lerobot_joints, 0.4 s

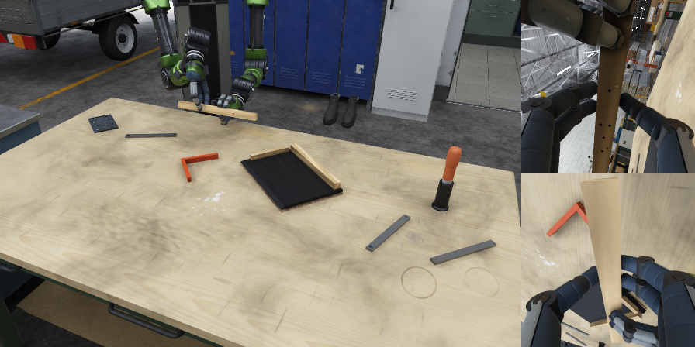R joints -15 18 117 -29 -86 -143, 616 -137 180, 31 4 -95, -84 49 -25, 16, tips 0 -15 145, 12 18 146, -12 18 146. L joints -24 3 99 14 -36 -11, 647 -70 166, 82 -49 29, 21 -21 -95, 20, tips 0 19 146, 12 -19 146, -12 -18 147. Torso joints 521. Base. Camera 2001 -327 764, -81 24 -53, 28 96 0
{"right_j1.pos": -15.1, "right_j2.pos": 18.0, "right_j3.pos": 117.4, "right_j4.pos": -28.6, "right_j5.pos": -85.6, "right_j6.pos": -143.0, "right_grip.pos": 13, "right_thumb_x.pos": 0.0, "right_thumb_y.pos": -14.7, "right_thumb_z.pos": 145.2, "right_index_x.pos": 11.5, "right_index_y.pos": 18.4, "right_index_z.pos": 145.5, "right_middle_x.pos": -11.5, "right_middle_y.pos": 18.2, "right_middle_z.pos": 146.0, "left_j1.pos": -24.5, "left_j2.pos": 3.4, "left_j3.pos": 99.1, "left_j4.pos": 14.0, "left_j5.pos": -36.3, "left_j6.pos": -10.8, "left_grip.pos": 16, "left_thumb_x.pos": 0.0, "left_thumb_y.pos": 18.8, "left_thumb_z.pos": 145.8, "left_index_x.pos": 11.5, "left_index_y.pos": -18.9, "left_index_z.pos": 146.2, "left_middle_x.pos": -11.5, "left_middle_y.pos": -18.1, "left_middle_z.pos": 147.4, "t1.pos": 521.5, "forward.pos": 0.0, "left.pos": 0.0, "turn_left.pos": 0.0}

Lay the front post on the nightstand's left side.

{"right_j1.pos": -15.1, "right_j2.pos": 17.9, "right_j3.pos": 117.5, "right_j4.pos": -28.6, "right_j5.pos": -85.6, "right_j6.pos": -142.9, "right_grip.pos": 1, "right_thumb_x.pos": 0.0, "right_thumb_y.pos": 4.8, "right_thumb_z.pos": 136.7, "right_index_x.pos": 11.5, "right_index_y.pos": 1.5, "right_index_z.pos": 139.5, "right_middle_x.pos": -11.5, "right_middle_y.pos": -1.3, "right_middle_z.pos": 137.4, "left_j1.pos": -24.5, "left_j2.pos": 3.4, "left_j3.pos": 99.1, "left_j4.pos": 14.0, "left_j5.pos": -36.3, "left_j6.pos": -10.8, "left_grip.pos": 4, "left_thumb_x.pos": 0.0, "left_thumb_y.pos": 13.3, "left_thumb_z.pos": 143.9, "left_index_x.pos": 11.5, "left_index_y.pos": -15.6, "left_index_z.pos": 145.9, "left_middle_x.pos": -11.5, "left_middle_y.pos": -12.8, "left_middle_z.pos": 145.4, "t1.pos": 521.5, "forward.pos": 0.0, "left.pos": 0.0, "turn_left.pos": 0.0}
